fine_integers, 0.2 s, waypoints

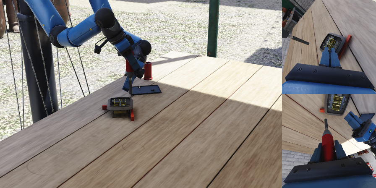R 690 -246 235, 29 39 -87, -79 62 1, 38. L 606 -182 98, 12 -82 -56, -66 35 -66, 8. Base. Camera 1514 -1475 740, -50 77 -39, 84 54 -2
68999,-24646,23537,-11643,24052,3144,3759,60556,-18170,9822,10022,-23788,13359,800,0,0,0

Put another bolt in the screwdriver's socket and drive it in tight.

69859,-19725,23891,-12502,23685,3368,2803,60472,-16925,9813,7163,-25933,13537,900,0,-18,-3
